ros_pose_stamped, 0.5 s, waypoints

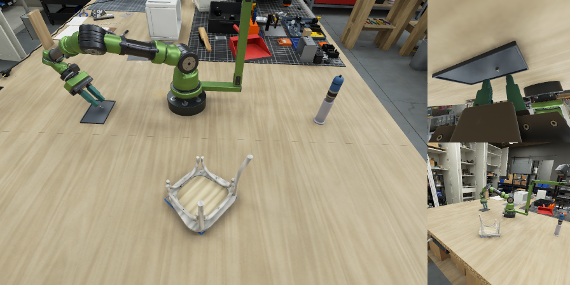R 53 -367 39, 24 66 -71, -94 34 0, 27. Camera 835 110 656, -68 1 -73, -2 100 3
pose: {position: {x: 0.0527, y: -0.3669, z: 0.0386}, orientation: {x: -0.531, y: 0.758, z: 0.216, w: 0.310}}
gripper: {position: 0.0265}

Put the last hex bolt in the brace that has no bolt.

pose: {position: {x: 0.0510, y: -0.3678, z: 0.0261}, orientation: {x: -0.531, y: 0.758, z: 0.216, w: 0.310}}
gripper: {position: 0.0155}
